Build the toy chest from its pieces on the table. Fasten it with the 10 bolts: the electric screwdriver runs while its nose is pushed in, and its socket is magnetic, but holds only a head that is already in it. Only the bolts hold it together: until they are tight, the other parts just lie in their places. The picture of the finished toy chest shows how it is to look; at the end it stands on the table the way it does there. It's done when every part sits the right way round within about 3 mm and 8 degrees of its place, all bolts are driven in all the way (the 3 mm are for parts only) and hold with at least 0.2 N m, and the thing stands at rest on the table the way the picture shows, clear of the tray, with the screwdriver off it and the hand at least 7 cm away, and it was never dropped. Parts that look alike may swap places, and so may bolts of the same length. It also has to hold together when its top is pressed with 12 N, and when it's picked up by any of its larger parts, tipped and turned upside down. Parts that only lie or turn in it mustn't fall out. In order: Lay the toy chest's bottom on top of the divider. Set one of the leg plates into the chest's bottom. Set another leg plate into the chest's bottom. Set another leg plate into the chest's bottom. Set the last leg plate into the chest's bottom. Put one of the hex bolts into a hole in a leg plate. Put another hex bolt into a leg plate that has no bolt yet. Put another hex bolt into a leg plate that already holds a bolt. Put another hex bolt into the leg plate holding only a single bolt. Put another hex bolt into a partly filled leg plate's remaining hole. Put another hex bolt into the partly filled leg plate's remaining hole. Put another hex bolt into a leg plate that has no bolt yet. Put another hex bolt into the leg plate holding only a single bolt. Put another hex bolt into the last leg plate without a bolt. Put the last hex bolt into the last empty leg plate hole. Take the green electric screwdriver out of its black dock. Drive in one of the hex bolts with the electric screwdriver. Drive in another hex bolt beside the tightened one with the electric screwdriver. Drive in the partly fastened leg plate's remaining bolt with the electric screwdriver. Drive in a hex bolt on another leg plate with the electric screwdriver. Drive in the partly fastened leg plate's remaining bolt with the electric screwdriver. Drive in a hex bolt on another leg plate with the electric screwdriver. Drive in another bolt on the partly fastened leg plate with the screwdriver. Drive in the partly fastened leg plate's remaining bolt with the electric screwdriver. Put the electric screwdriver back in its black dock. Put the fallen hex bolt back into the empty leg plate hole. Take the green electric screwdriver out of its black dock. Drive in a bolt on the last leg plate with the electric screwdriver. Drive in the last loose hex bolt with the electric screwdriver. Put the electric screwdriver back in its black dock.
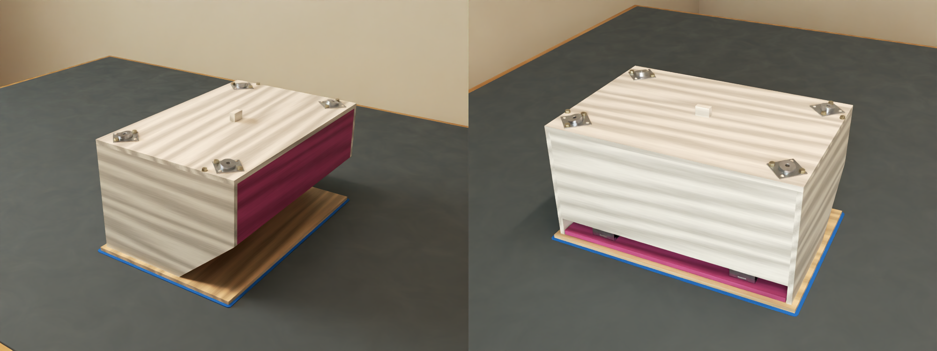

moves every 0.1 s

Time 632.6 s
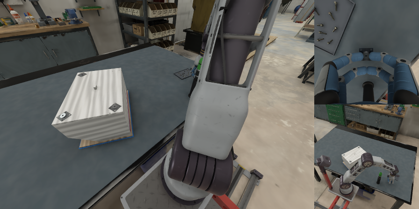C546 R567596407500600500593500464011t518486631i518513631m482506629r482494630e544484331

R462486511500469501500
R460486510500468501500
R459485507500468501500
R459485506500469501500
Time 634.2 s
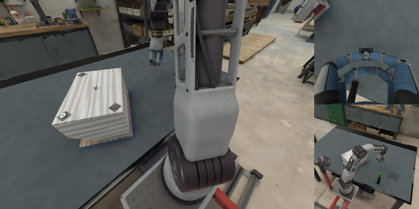C546 R499574408498600498518502598011t518486631i518513631m482506629r482494630e518478323

R459487489500468501500
R458487487500469501500
R458486486500469501500
R459486484500469502500
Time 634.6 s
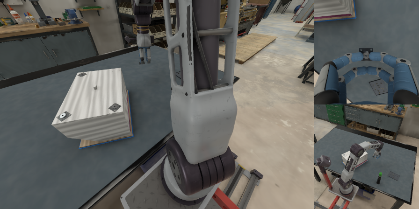C546 R482568402498600498474502597011t518486631i518513631m482506629r482494630e512477319

R461486482499469502500
R464487481500469502500
R465488481500469501500
R468489481500470501500
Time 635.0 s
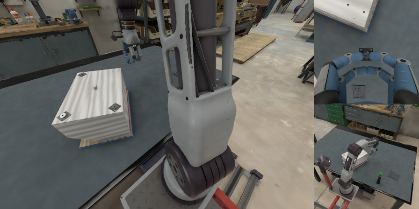C546 R467563395498600497436501577011t518486631i518513631m482506629r482494630e508476315

R470491482500471501500
R476492484500475501500
R480494488499481501500
R487495492499488501500
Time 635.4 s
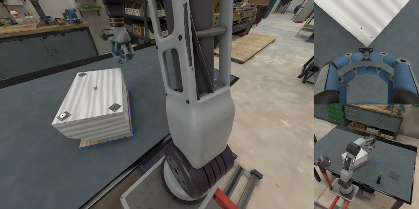C546 R458560389498600496415500553011t518486631i518513631m482506629r482494630e505475312

R492498496
R497499499500498501500
R499500500
hold
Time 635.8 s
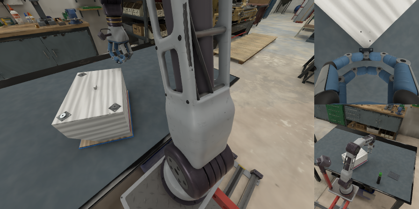C546 R456560388497600496413500550011t518486631i518513631m482506629r482494630e505475312

hold
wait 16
Ri500494498
hold
hold
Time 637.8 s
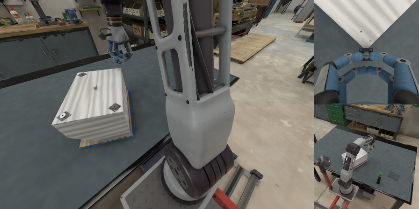C546 R456560388497600496413500550011t518486631i518513631m482506629r482494630e505475312

Ri500494497
hold
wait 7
Ri500494496
hold
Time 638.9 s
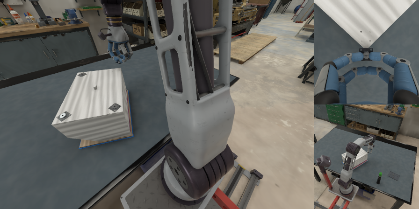C546 R456560388497600496413500550011t518486631i518513631m482506629r482494630e505475312

hold
hold
Ri500494497
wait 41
Ri500493496
hold
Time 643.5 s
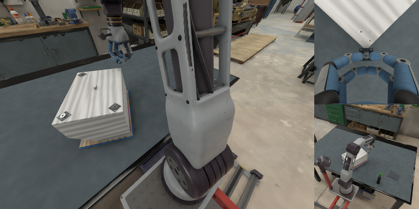C546 R456560388497600496413500550011t518486631i518513631m482506629r482494630e505475312

hold
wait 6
Rt500503498
R499500499
R498501497
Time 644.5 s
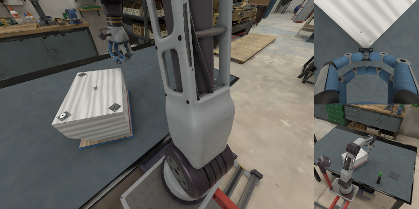C546 R456560388497600496413500550011t518486631i518513630m482506629r482494630e505475312

R496502493499500500500t500504498
R494504489i500494497
R492506486498500501500
R491507484
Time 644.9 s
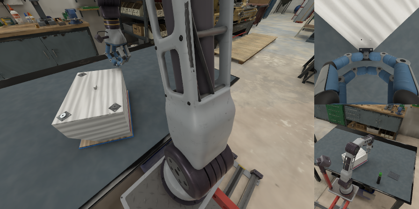C546 R454562383496600494413500550011t518486631i518513630m482506629r482494630e505475310

R492508487499501501500
R494508490499501501500
R497508494
R500507497
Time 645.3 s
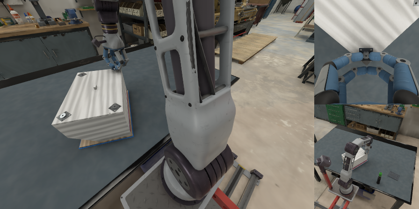C546 R452565379495600493414500551011t518486631i518513630m482506629r482494630e504474309

R501505499
R500503500
hold
hold
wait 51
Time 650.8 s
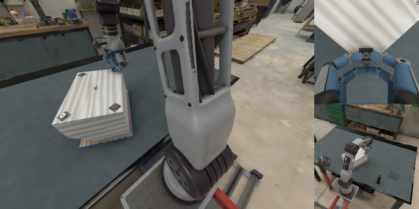C546 R452566379495600493414500551011t518486631i518513630m482506629r482494630e504474309

Ri500495498
hold
hold
Ri500494497
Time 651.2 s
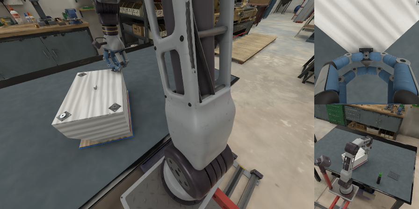C546 R452566379495600493414500551011t518486631i518513631m482506629r482494630e504474309

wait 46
R500501500
R500503500
R500504500e500504500
hold
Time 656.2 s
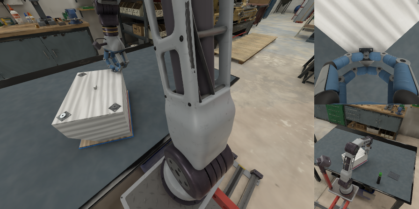C546 R452567379495600493414500551010t518486631i518513631m482506629r482494630e504475309

Rt500505498i500493497m500496498r500504498
hold
hold
hold
hold
Rt500504498
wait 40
Rt500502499i500496498m500498499r500502499
Rt500501500i500499500m500499500r500501500
Rt500499500i500501500m500501500r500499500
hold
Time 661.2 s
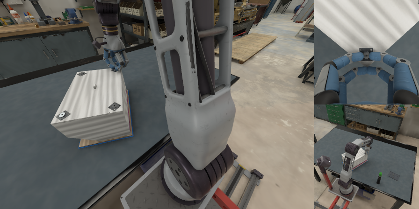C546 R452566379495600493414500551011t518487631i518513631m482506629r482495630e504474309

Rt500498500i500502500m500502500r500498500
Rt500498500i500502500
Rt500495500i500505500m500506500r500494500
Rt500493500i500507500m500512501r500488501
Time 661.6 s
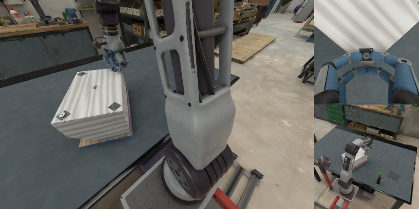C546 R452566379495600493414500551016t518484631i518516631m482508629r482492630e504474309

Rt500495500r500488501
Rt500499500i500502500m500508501
Ri500500499
hold
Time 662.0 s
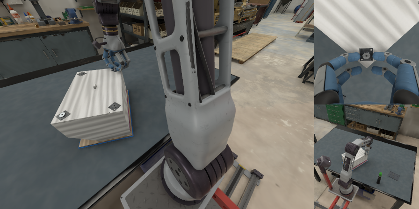C546 R452566379495600493414500551024t518480631i518520631m482520631r482480631e504474309

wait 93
R500499500
R500497500
R501493501500501500500
R502491502500503500500
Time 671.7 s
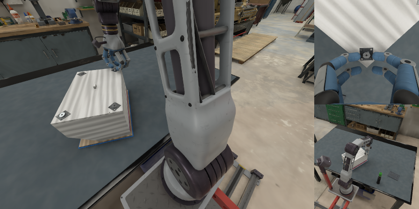C546 R452565379495600493414500551024t518480631i518520630m482520631r482480631e504474309

R507491504500509499500
R512492506500516499500
R520494510500524498500
R526497513500530498500t500499500i500501500m500501500r500499500
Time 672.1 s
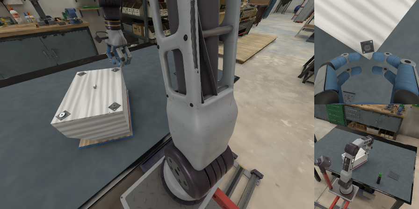C546 R456562382495600494426501567024t518480631i518520630m482520631r482480631e507474308

R531500515500534498500
R534501517500536498500m500501500
R536502518500537498500t500498500i500502500m500502500r500498500
R536502519500537498500t500499500i500501500
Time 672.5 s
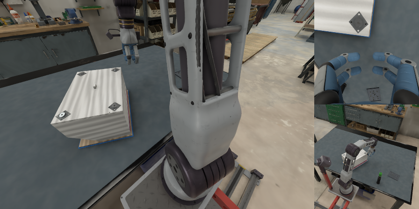C546 R470562389495600496467503594026t518479631i518521630m482521631r482479631e511473309

R537502520500537498500t500498500i500502500m500502500r500498500
R538503521500536498500i500501500
R539504521500536498500t500498500i500502500m500502500r500498500
R539503520501536498500t500499500i500501500m500501500r500499500
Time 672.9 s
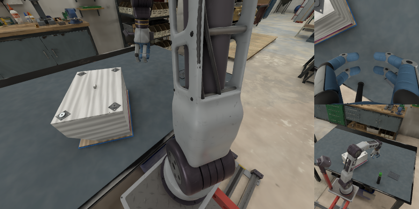C546 R485563397496600497517503598030t518477631i518523631m482523631r482477631e515474312

R539504520501537498500t500498500i500502500m500502500r500498500
R539505520500537498500t500499500i500501500m500501500r500499500
R540505521500537498500t500498500i500503500m500503500r500497500
R540504520500536498500t500499500i500501500m500501500r500499500
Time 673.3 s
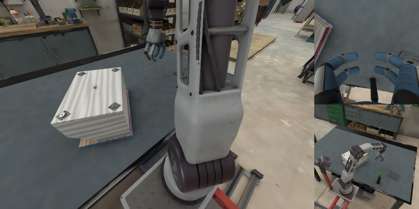C546 R501565405497600499564503577034t518475631i518525631m482525631r482475631e519475317

R540504520501536499500t500497500i500503500m500503500r500497500
R541506520501537499500t500499500i500501500m500501500r500499500
R541505521501537499500t500497500i500503500m500503500r500497500
R540506521501537499500t500499500i500501500m500501500r500499500
